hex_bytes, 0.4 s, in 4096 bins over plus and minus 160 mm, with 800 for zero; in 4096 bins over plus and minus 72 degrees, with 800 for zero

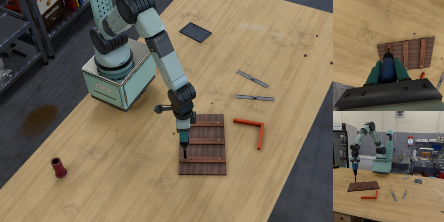R -14 1275 947, 0 100 0, 1 0 100, 36. Camera 1465, -5 77 64, 100 6 0

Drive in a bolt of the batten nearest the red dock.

7FE7FE866800800800B98
